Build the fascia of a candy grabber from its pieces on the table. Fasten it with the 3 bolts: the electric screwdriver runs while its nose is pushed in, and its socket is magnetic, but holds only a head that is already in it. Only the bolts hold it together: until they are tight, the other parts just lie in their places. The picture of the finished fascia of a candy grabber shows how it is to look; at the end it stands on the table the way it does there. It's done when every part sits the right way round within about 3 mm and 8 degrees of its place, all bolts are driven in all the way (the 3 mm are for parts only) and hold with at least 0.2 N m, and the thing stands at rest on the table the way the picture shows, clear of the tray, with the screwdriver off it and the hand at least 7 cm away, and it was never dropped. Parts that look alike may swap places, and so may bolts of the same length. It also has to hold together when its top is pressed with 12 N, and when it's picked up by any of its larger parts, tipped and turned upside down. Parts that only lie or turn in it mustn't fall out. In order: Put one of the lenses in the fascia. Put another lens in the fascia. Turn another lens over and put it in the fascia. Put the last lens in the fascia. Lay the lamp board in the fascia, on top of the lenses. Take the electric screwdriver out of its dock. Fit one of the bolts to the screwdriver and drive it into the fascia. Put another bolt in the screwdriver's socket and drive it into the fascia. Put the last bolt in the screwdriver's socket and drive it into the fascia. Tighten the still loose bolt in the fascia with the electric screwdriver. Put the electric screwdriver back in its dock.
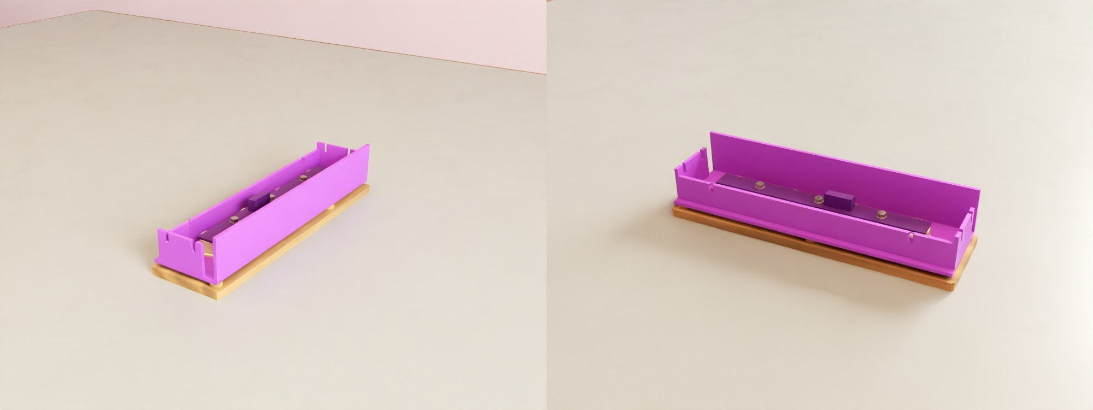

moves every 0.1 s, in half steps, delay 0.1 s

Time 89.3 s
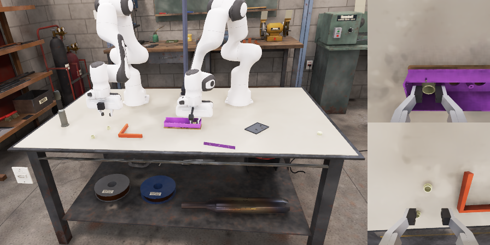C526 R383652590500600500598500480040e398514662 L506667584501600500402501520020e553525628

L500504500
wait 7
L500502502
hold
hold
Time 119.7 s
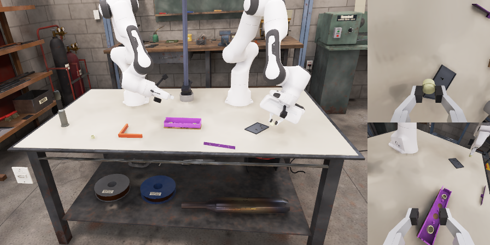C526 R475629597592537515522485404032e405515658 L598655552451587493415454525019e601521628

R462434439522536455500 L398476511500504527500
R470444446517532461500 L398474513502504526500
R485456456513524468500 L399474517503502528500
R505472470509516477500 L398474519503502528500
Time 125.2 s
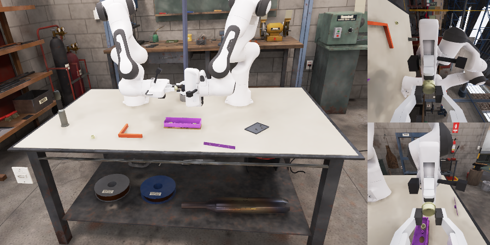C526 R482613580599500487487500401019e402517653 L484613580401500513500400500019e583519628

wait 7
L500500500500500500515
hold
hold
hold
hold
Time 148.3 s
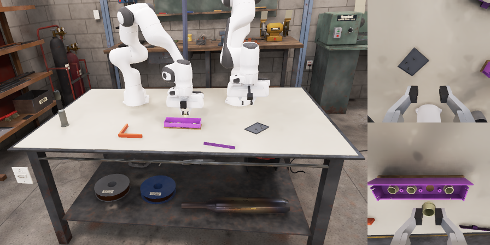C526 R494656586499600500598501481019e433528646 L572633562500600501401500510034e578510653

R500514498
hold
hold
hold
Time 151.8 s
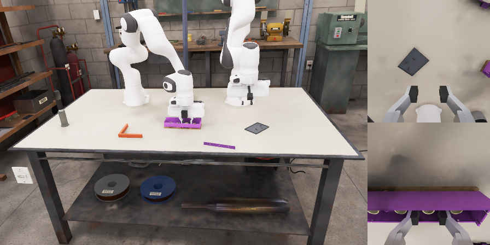C526 R494668586500600500598500481033e436534641 L572633562500600501401500510034e578510653

hold
hold
hold
R500498500
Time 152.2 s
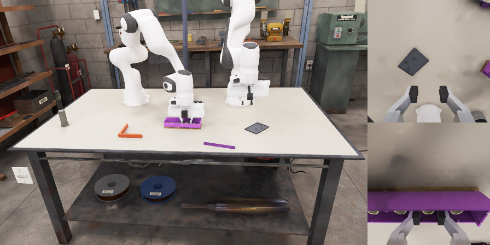C526 R494668586500600500598500481026e436534641 L572633562500600501401500510034e578510653

R500490500
R500480500
R500468500
R498462500
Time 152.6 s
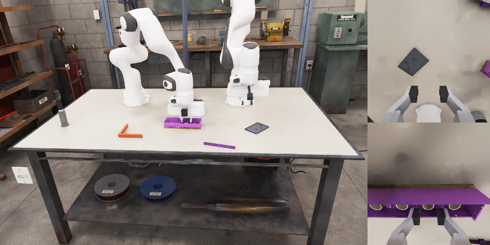C526 R494663586500600500598500481026e435531643 L572633562500600501401500510034e578510653

R500464498
R500476498
R500488500
hold
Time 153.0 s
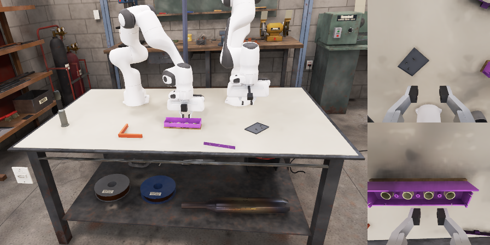C526 R494658585500600500598500481026e433528646 L572633562500600501401500510034e578510653

hold
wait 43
R498498499 L497500497500498500496
R493492498 L490504492500496500500
R481484499 L480506484500492500500
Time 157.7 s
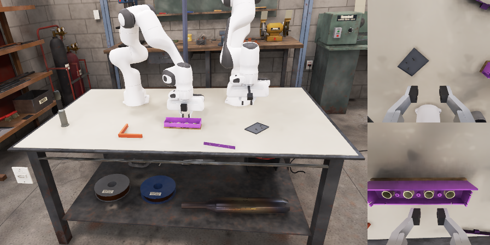C526 R493657585500600500598500481026e433528646 L571634561500600501400500509032e578510652

R465478499 L466508471500486500500
R444476498 L452510458500482500500
R422476493 L439514447500478500500
R409478492 L429514439500474500500e533526426
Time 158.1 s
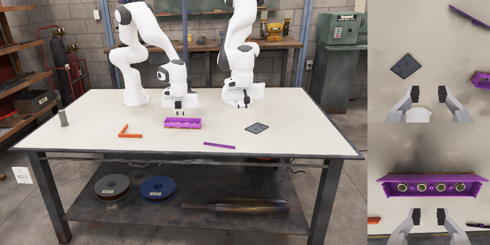C526 R479652584500600500598500481026e427523650 L559636551501600501400501493030e582512642

R405480491 L426516436500472500500
R403480491 L426516436499472502500
R401480490 L427518438499474502500
R401480490 L432520443498474500500
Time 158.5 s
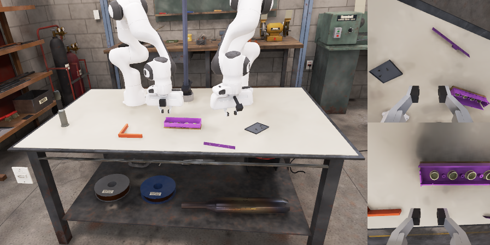C526 R461648583500600500598500481026e418517656 L546639539500600501403501474030e586520626

R401482492 L440526449498478500500
R402482494 L451530459498482500500
R401482492 L466530471500486500500
R401480490 L477526483498492500500
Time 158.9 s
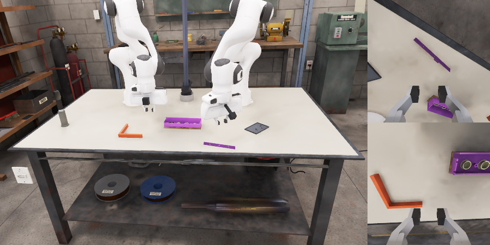C526 R437644581500600500598500481026e412514662 L534646530501600501409501460030e583528615

R401480492 L490522492
R405480491 L498516499
R416484492
R431486495 L498502500
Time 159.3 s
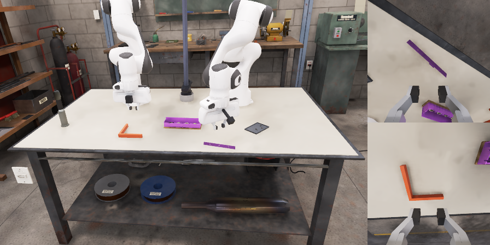C526 R420640580500600500598500481026e407512666 L534649529501600500409501459030e582530612

R453490495
R472494497 L500500500
R489498499
hold
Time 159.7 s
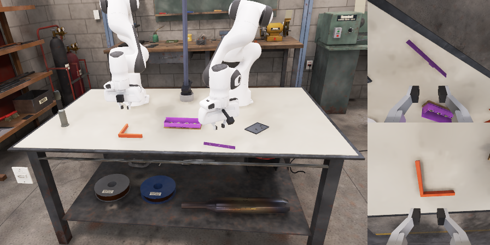C526 R413639579500600500598500481026e406511667 L533649529501600500409500459030e582530612

R500500500
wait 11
L500500500500500500496
L504506499500492500500
L509512496500484500500
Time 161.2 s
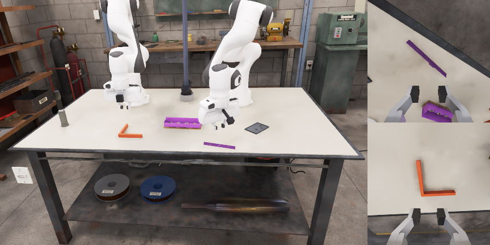C526 R413639579500600500598500481026e406512667 L534649529501600500410500456026e582530612

L517522494502472501500
L526528489500460502500
L533538485500446500500
L535544483500440500500
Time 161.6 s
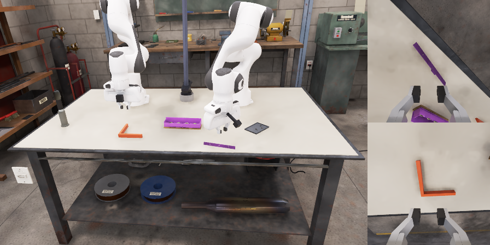C526 R413639579500600500598500481026e406511667 L539655527500600501426500433026e581533610

L535548483500440500500e500526475
L533548482500446498500
L523546486500460498500
L514540490498472500500
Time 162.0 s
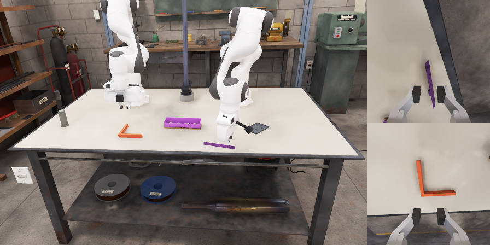C526 R413639579500600500598500481026e406511667 L545665523500600501458501409026e581539604

L509530494498486500500
L501520496500496500500
L500510498
L502508500
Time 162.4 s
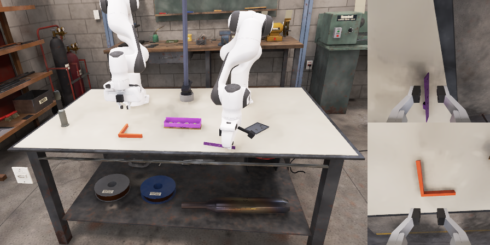C526 R413639579500600500598500481026e406511667 L546670522500600501464501407026e580542602

L500506502
L499506502
hold
L500504500
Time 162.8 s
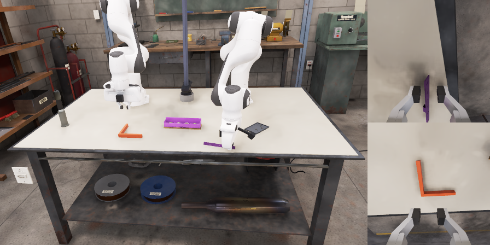C526 R413639579500600500598500481026e406512667 L546671523500600501464501407026e580543602

hold
L500504500
hold
hold
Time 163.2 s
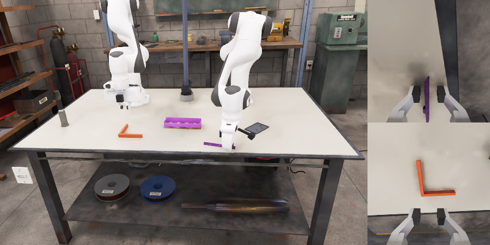C526 R413639579500600500598500481026e406512667 L546672523500600501464501407026e580543602

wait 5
L500500500500500500497
hold
hold
L500500500500500500497
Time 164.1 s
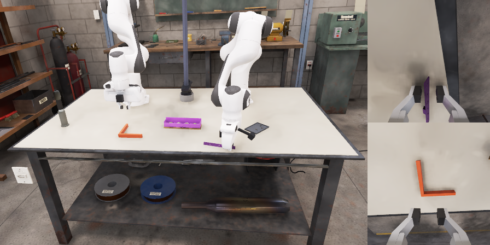C526 R413639579500600500598500481026e406512667 L546672523500600501464501407023e580543602

hold
L500500500500500500497
hold
L500500500500500500497
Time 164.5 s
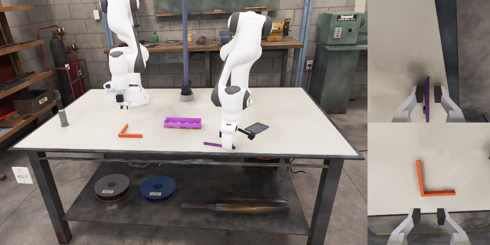C526 R413639579500600500598500481026e406512667 L546672523500600501464501407017e580543602

hold
L500500500500500500497
hold
L500500500500500500497
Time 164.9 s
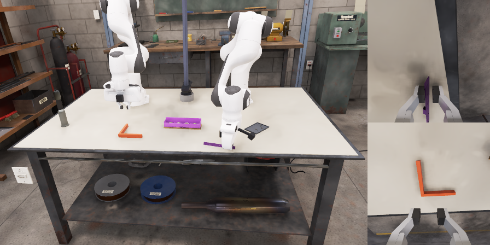C526 R413639579500600500598500481026e406512667 L546672523500600501464501407011e580543602

hold
L500500500500500500497
hold
hold
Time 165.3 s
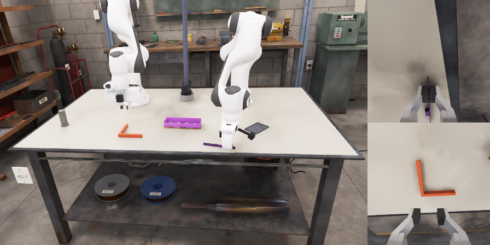C526 R413639579500600500598500481026e406512667 L546672523500600501464501407002e580543602

hold
hold
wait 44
R501500498500498500506 L500496500
R507498494498492499500 L500484502
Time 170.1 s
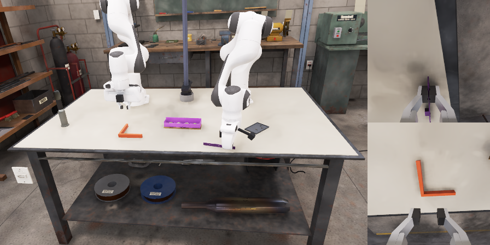C526 R413639579500600500598500482032e406512667 L546671523500600501464501407002e580543602

R514494488493486496500 L500468502498502500500
R522490482488480493500 L497452503499508502500
R530486478485474489500 L491440506499518502500
R535484477483468488500 L484432512499530504500
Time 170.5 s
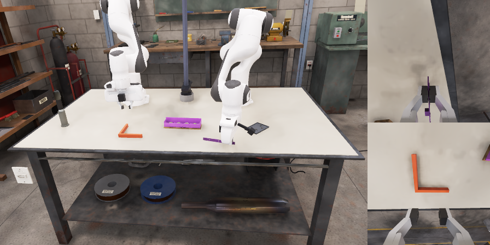C526 R418636575507599492600493499032e406511667 L545660524499600499455499411002e581537606

R539480476480464486500 L477428516498542509500
R544478477480462486500 L475432523496552509500e528462538
R548476478478462487500 L472440528494558510500
R550474479478464485500 L468446529493562512500
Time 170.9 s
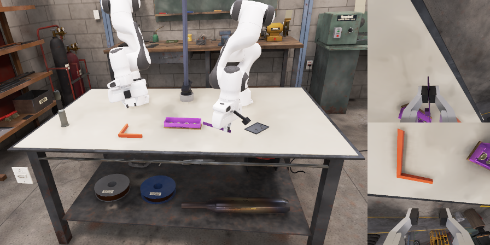C526 R426632570519596482596486525032e408511668 L540648528492600498428493431002e585529614

R552472485480464484500 L468450529493562512500
R551470489480462484500 L468456529492560510500
R552468493478460485500 L467458531490560511500
R555464499478460485500 L468460531490560511500
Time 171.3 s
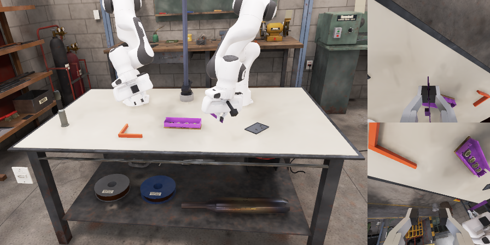C526 R438626567537590475582482554032e409511670 L533638535483599497406483472002e589523621

R557462504480460484500 L470462528488560511500
R559458506477458483500 L470464530486560512500e522488523
R561456512477456483500 L469464532486560512500
R560454518477454481500 L469464532486560510500
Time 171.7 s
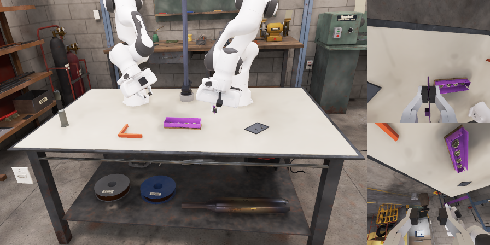C526 R451617569555580475559485579032e410510674 L527630541474596497405475518002e592520627

R558452525477454481500 L469466532484558510500
R555452530477454481500 L471468532482558511500e533496516
R555458530479458483500 L471470532480558511500
R550472527484464484500 L469470534480558511500
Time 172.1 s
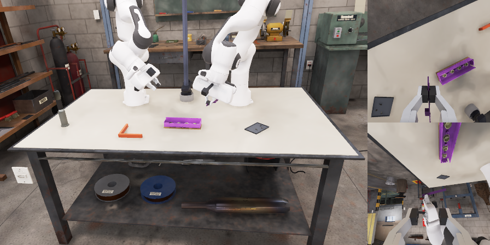C526 R463607574572568483528495596032e410509680 L520623548466594497425474561002e598519632

R547486521487472489500 L467470535480556511500
R538500513492484492500 L471472534478556512500
R532510506497492495500 L471476534476556512500
R521514501500496498500 L471476534476556512500
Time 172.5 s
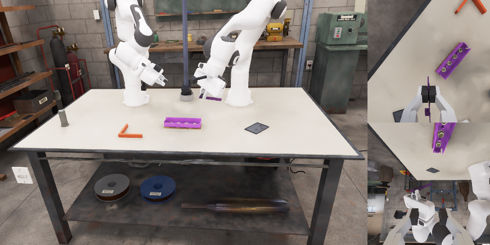C526 R472607578578562490513501599032e410509678 L513617556456590498465485592002e609521633

R514510499 L469478534476556512500
L471480534474554513500
L470482538472552511500
L470482538470552512500
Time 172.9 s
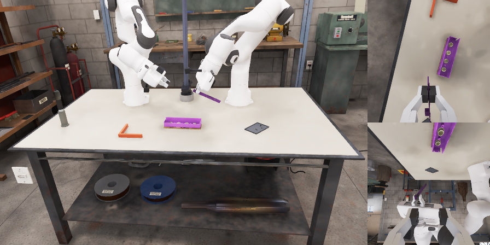C526 R474608577578562490512500599032e411510677 L507613563449586499501501600002e618527631

L472484538470552514500
L472486538470552514500
L472488538468552512500
L470488538468550512500
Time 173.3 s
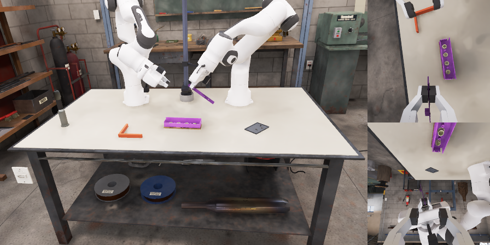C526 R473608577578562490513500599032e411510677 L501609571441581501538526589002e626534628

L472490538467550515500
L473494540467550515500
L475496539465548515500
L473498542465546515500
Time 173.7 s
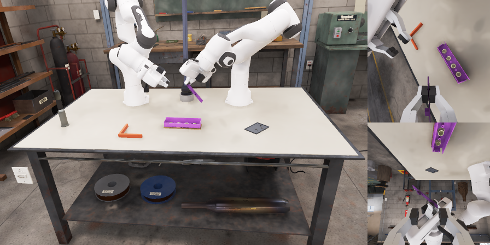C526 R473608577578562490513500599032e411510677 L495608580434575504562551559002e631542623

L475500541463544516500
L475504541463544516500
L475510541463544516500
L474516537467538515500
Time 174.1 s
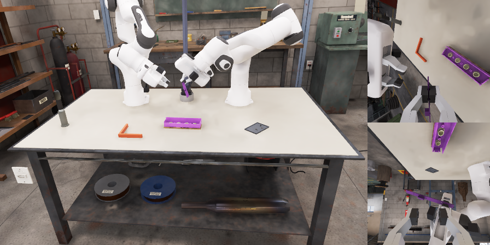C526 R473608577578562490513500599032e411510677 L489609590427568508568572513002e632549618

L473520532472532511500
L473520523480522509500
L475520516487514505500
L480516509
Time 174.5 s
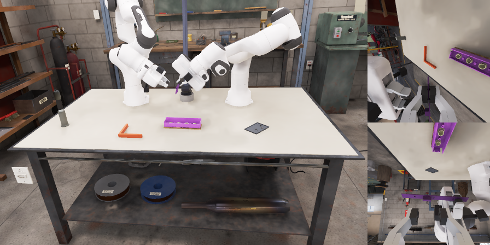C526 R473608577578562490513500599032e411510677 L484613594424565510564576493002e628552612

L486510503
L494504500500500500500
hold
hold
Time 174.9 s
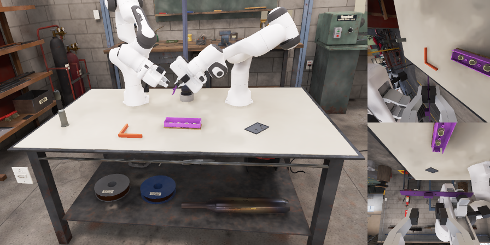C526 R473608577578562490513500599032e411510677 L483614595424565510564576492002e625551610

L500500500
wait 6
R502502500
R508508498
R516514498502498501500
R524518498504498501500
R526520498504498501500
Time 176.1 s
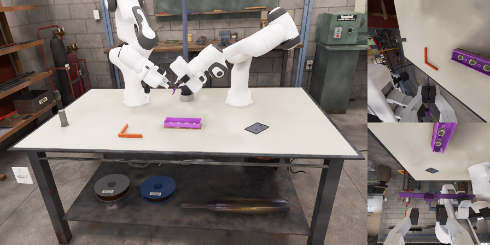C526 R476610577578562491512499599032e412510673 L483614595424565510564576492002e625551611

R520516497502498501500
R512512499
R508508500
R506508500
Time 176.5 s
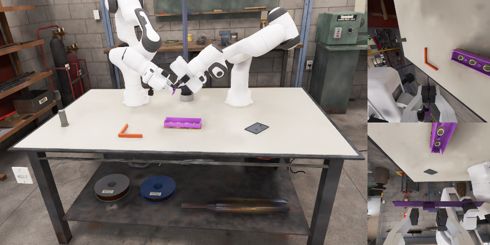C526 R480613577577563493511498599032e413511670 L483614595425565510564576492002e625551611

R506504499
hold
hold
hold
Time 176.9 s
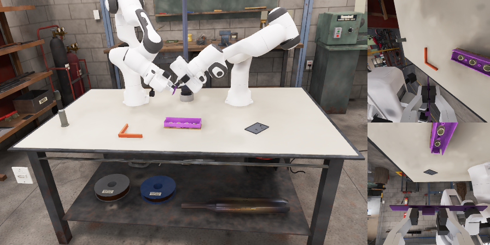C526 R480614576577563493511498599032e413511669 L483614595424565510564576492002e625551611

hold
hold
hold
R500500500500500500468
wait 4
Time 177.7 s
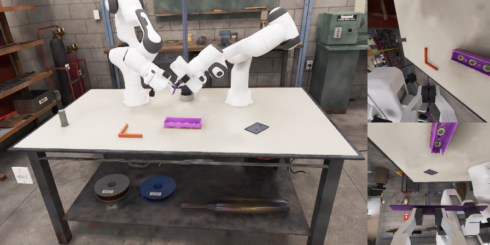C526 R480614576577563493511498599019e413511669 L483614595424565510564576492002e625551611

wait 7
L500500500500500500532
hold
hold
hold
hold
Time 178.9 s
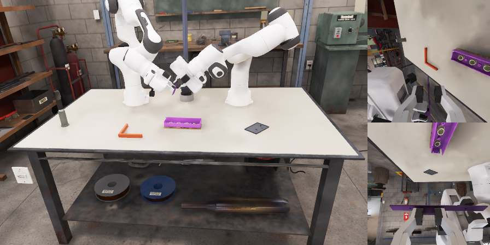C526 R481614576577563493511498599019e413511669 L483614595424565510564576492032e625551611

hold
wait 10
L504496499
L512490499
L525484494500498500500
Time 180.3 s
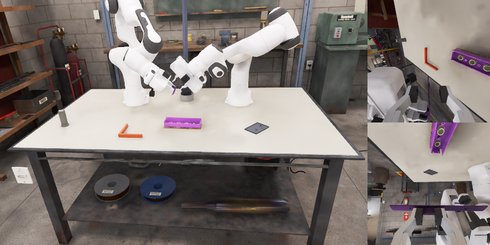C526 R481614576577563493511498599019e413511669 L484613595424565510564576492034e627551611

L542480485501494498500
R498504500 L553484472505486495480
R494510501500498502500 L562496458508476490500
R492518508499494504500 L569512446511466487500
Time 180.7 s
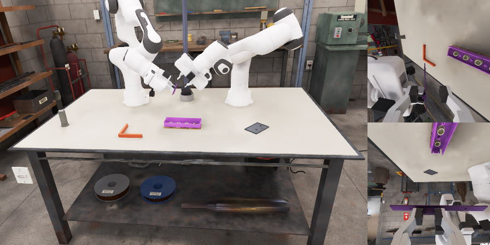C526 R480615577577563493510498599019e413512669 L494610589426568504568574502015e636551620

R496526516498486507500 L572528435513458484500
R504536526494474510500 L574538432515452484500
R515542533491464515500 L579542435516452482500
R522544540488456519500 L584542442516452482500
